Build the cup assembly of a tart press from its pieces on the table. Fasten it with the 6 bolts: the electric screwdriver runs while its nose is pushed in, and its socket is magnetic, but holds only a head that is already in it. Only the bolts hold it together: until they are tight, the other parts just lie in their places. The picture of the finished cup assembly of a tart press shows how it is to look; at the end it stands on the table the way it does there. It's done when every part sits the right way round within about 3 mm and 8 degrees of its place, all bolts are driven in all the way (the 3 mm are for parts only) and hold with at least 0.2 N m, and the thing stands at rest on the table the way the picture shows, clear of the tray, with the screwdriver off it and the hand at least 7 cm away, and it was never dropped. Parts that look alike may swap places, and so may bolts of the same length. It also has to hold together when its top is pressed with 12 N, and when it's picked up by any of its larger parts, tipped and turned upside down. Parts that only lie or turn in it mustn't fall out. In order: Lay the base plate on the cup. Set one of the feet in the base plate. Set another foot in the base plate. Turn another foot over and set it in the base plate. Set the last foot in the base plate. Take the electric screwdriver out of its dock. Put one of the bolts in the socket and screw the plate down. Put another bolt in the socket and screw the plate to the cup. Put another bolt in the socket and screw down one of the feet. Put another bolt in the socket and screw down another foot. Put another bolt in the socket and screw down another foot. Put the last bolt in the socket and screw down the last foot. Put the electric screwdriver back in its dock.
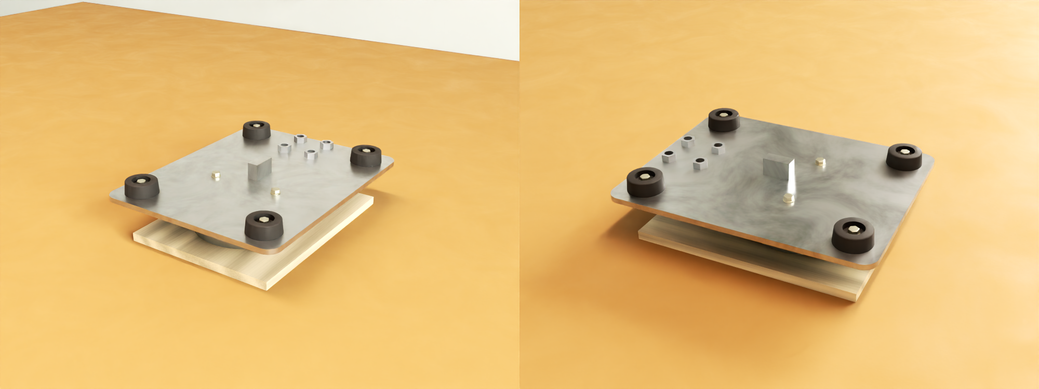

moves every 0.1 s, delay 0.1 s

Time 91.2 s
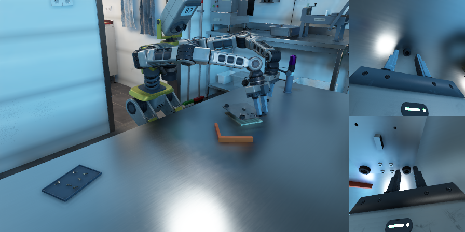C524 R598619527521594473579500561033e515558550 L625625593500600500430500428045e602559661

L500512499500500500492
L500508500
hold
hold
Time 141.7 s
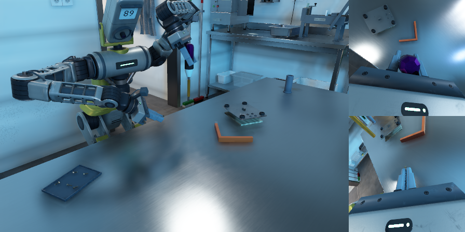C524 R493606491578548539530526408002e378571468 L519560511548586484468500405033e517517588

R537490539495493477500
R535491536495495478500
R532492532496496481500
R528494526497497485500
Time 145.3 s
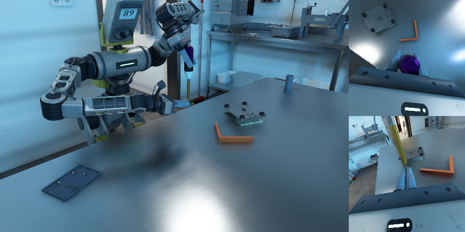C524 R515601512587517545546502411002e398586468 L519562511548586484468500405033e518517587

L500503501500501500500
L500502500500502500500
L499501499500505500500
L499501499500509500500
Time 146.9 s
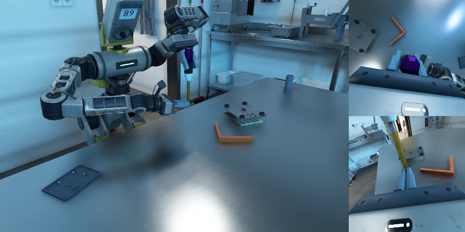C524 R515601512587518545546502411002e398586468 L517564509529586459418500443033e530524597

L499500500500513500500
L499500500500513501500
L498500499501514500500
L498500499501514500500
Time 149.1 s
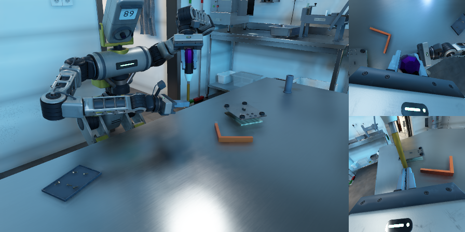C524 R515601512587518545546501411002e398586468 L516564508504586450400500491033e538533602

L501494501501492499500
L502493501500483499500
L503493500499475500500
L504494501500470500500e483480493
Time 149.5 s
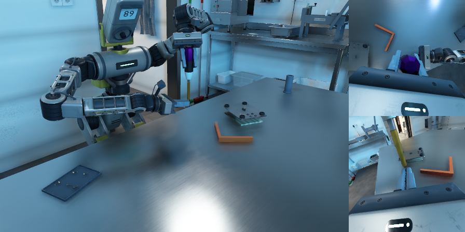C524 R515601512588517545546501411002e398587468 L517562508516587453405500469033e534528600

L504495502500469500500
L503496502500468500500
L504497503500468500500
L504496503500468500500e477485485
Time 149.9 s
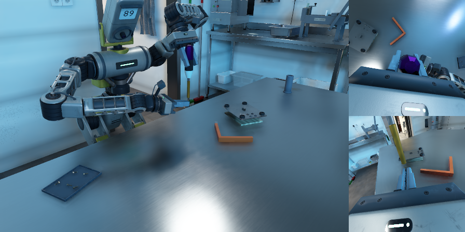C524 R515601512588517545546501411002e398587468 L519561509536587465430500429033e526521595

L503496503499469500500
L502496503500471500500
L501497502500478499500
L500498501500488499500
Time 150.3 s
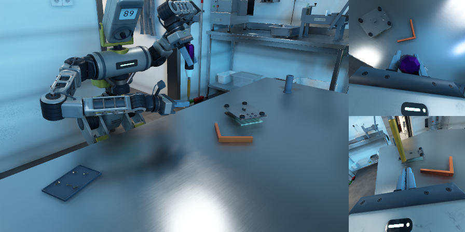C524 R515601512588517545546501411002e398587468 L520560510547587482464501407033e518517588

L500499501500495500500
hold
hold
hold
hold
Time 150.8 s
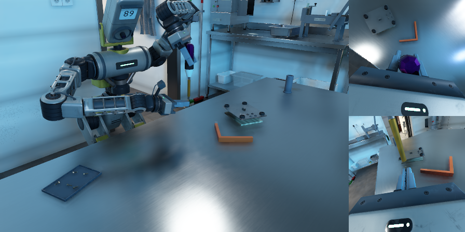C524 R515601512588517545546501411002e398587468 L520560511548587484468501405033e517517587

L500499500
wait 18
L499500500
L499501500
L498504500
L498506501
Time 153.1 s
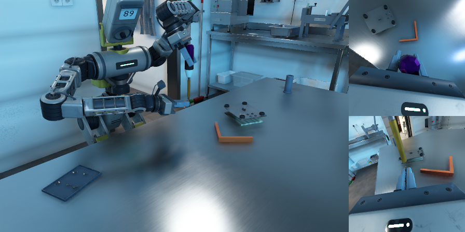C524 R515601512588517545546501411002e398587468 L519561510548587484468500405033e517517587

L498507501
L499505501
L499504500
L499503500500501500500
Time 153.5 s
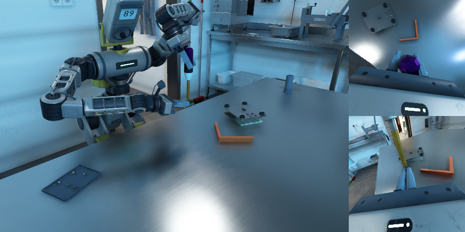C524 R515601512588517545546501411002e398587468 L519563511548587484468500405033e518518587

L499502500500504500500
L499500499500508500500
L499500499500511501500
L499500499500513501500e507501510
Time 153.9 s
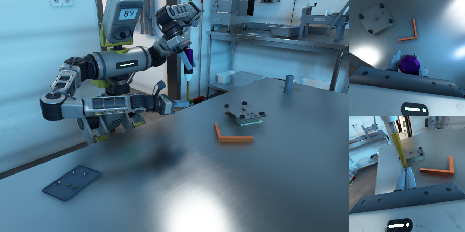C524 R515601512587517545546501411002e398586468 L519564510546586479458500409033e520518589

L499500499500514500500
L498500499500514500500
L499500499500514500500
L499500499500514501500
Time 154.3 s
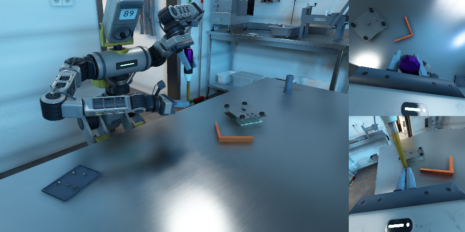C524 R515601512587517545546501411002e398586468 L518564510541586470440500420033e523520593

L499500499500513501500
L498500499500514500500
L498500499500514500500
L498500499500514500500
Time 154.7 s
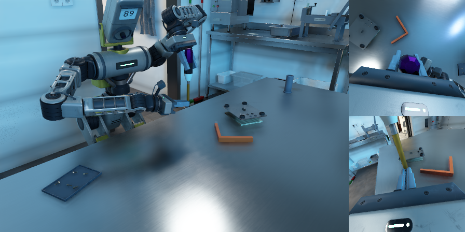C524 R515601512588517545546501411002e398586468 L518564509534586462425500434033e528522596

L498500499501513500500
L498499499501514500500
L499499499500514500500
L499499500500514501500
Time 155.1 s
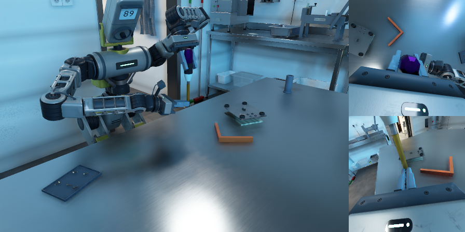C524 R515601512588517545546501411001e398586468 L517564509525586456413500450033e531526598

L498499500500513500500e507505506
L498499500500513500500
R500500500 L498499500500514500500
L499499500501514500500
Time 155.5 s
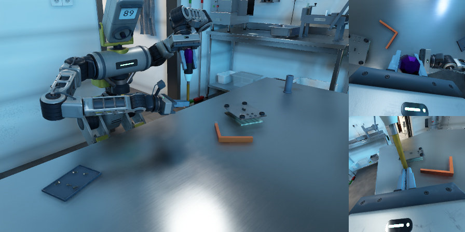C524 R515601512588517545546501411002e398586468 L516564508516586452405500469033e535529601

L498499500501514500500
L498499500500513500500
L498499501500511500500
L499500501500508500500
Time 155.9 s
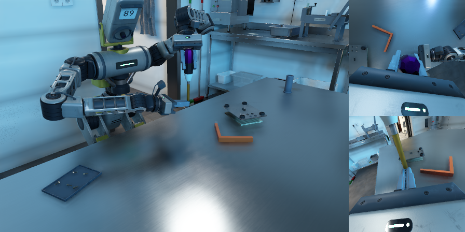C524 R515601512588517545546501411001e398586468 L516564508506586450401500487033e538532602

hold
L500500501501501500500
hold
hold
hold
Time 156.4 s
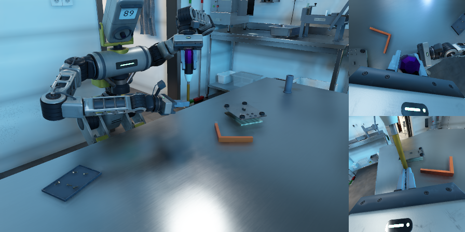C524 R515601512587517545546501411001e398586468 L516564508505586450400500491033e538533602

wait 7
R500500500500500500515
hold
hold
hold
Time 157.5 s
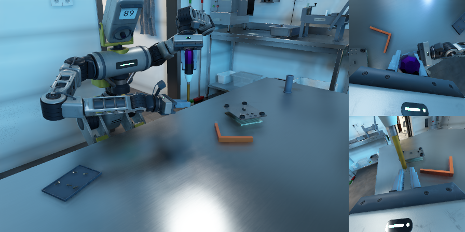C524 R516601512588517545546501411016e398586468 L516565509505587451400500491033e538533602

hold
L500497500
L500495500
L502493502
L507491504
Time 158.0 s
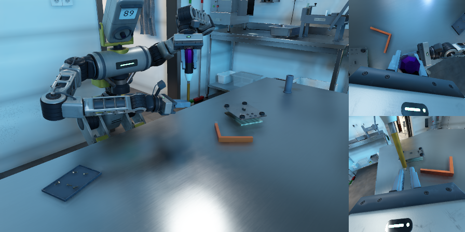C524 R515601512587517545546501411016e398586468 L516563509505587450400500491033e538532602

L515490508500499500500e501499510
L523492512500497500500
L532498516500493500500
L539504519501489500500
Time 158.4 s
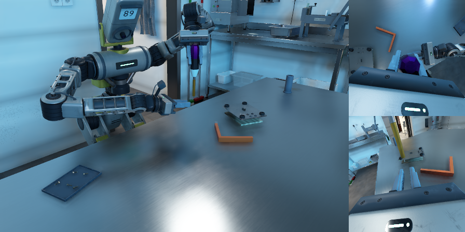C524 R515601512587517545546501411016e398587468 L525561513507587451401500486033e539534607

L543509522502486500500e507508522
L545512522501484500500
L545513523501483500500
L546513523501482500500e504508519
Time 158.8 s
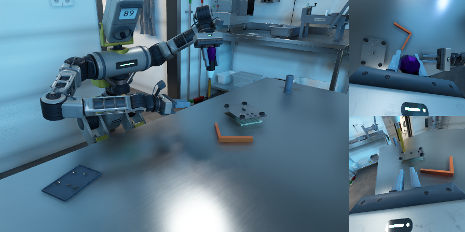C524 R515601512587517545546501411016e398587468 L544566523518588455407500464033e542538616

L546512523500482500500
L545513523500482500500
L543515522500482500500
L540516520499483499500
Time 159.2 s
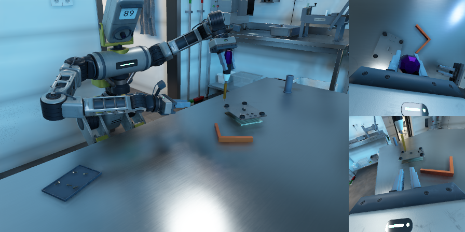C524 R516601512587517545546501411016e398587468 L564572532529588461419500441033e544542623

L533516517499486498500e502508512
L525517514499489499500
L516514508499493499500
L508511504500496500500
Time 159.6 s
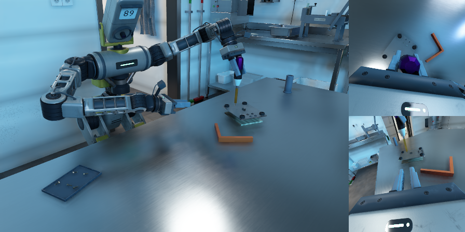C524 R516601512587517545546501411016e398586468 L575579538536586465431500428033e545546627

L502507502500498500500
L500503501
L499501500
hold
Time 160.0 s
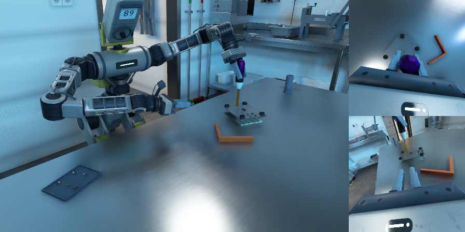C524 R516601512587517545546501411016e398586468 L576582539537586466432500427033e545547628

hold
hold
hold
hold
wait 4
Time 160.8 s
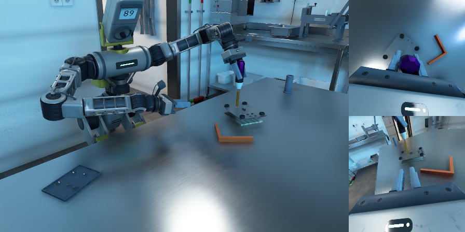C524 R515601512587517545546501411016e398586468 L576582538537586466432500427033e545547628

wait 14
L500500500
hold
L500501499
L500502499
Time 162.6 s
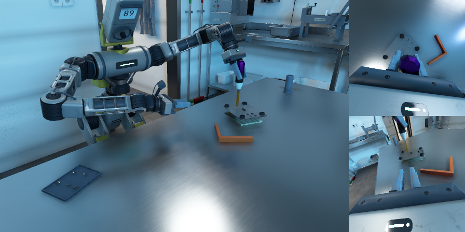C524 R516601512587517545546501411016e398586468 L576582538537586466432500427033e546547628

L500503500
L500502501
L500502501
L500502500
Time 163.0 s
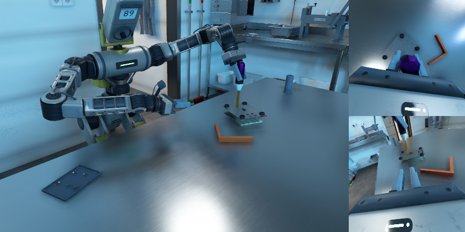C524 R515601512587517545546501411016e398586468 L576583538537586466432500427033e546548628

L500502500
L500502500
hold
L500500500
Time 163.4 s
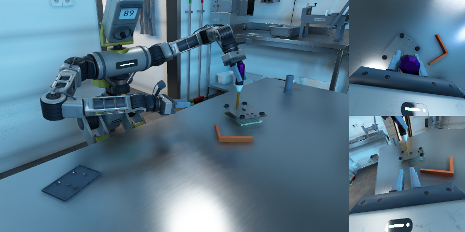C524 R515601512587517545546501411016e398586468 L576585538537586466432500427033e546548628

hold
hold
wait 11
R496500496500501501500
R491500492501501503493 L500500501
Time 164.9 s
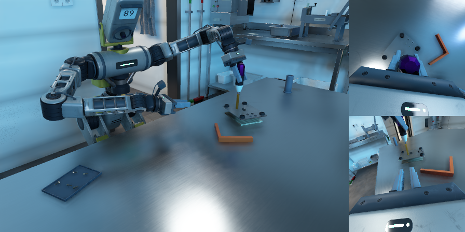C524 R515601512588518545545502411016e397586468 L576585538537587466432500427033e546548628

R483501483505502507500 L500502501
R475504474509504513500 L500504500
R469507466513507520500 L500505500
R467509461517509526500 L500506500
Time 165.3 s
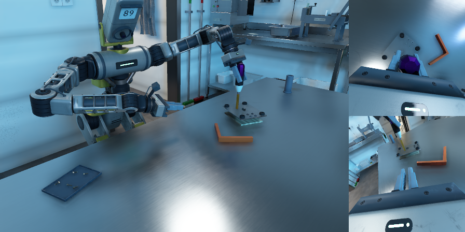C524 R505603502586529542538520410008e387580467 L576585538537586466432500427033e546548628

R467509459519511529500e476466502 L500507500
R467509457519513530500 Le499500500
R466509457517515529500e483474504
R466511457516517529500 Le499505500
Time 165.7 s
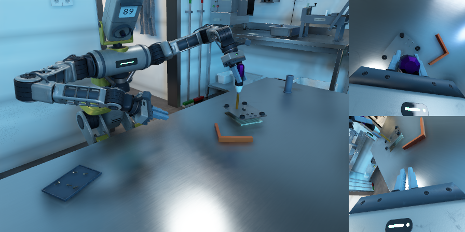C524 R490607484576552538505554416008e377568469 L576586538537586466432500427033e546548628

R466507457515519528500e490478505 L500505500
R465511458514521528500
R465508458512522526500
R464510458511524526500
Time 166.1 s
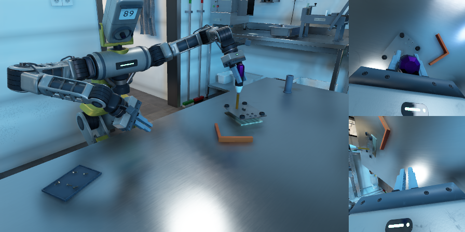C524 R475610466562573530458563435008e373561470 L576586538537586465432500427033e546548628

R464510457510525526500
R464510457508526525500e505486502 L500506500
R465510457506528524500
R465508456505529523500e508494499 L501506500
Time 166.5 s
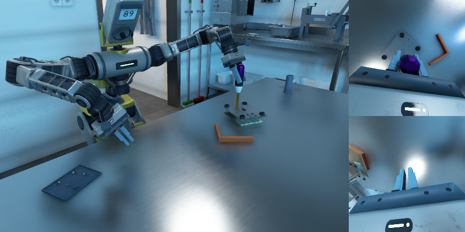C524 R460614448543588521418547468008e374556471 L576586538537586466432500427033e546548628

R465507456503529522500
R464508456501530521500e511501497
R465507456499531520500
R464507456498532520500e515504495 L500506500
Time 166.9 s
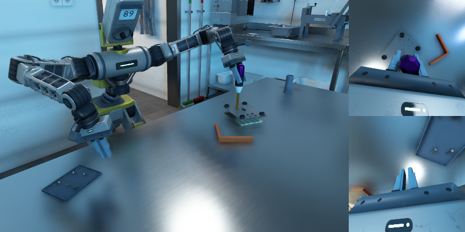C524 R444617429521597510403520510008e378556470 L576586538537586465432500427033e546549628

R467507459497529518500
R471511465496524514500
R479512473496517510500
R487511483497509506500
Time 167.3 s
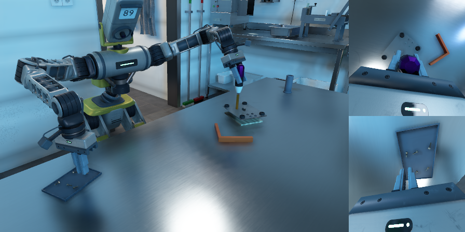C524 R432621415502600501410502544008e384557469 L576586538537586466432500427033e546548628

R494508491499504503500 L500506500
R498505496e501507499
L501507500
hold
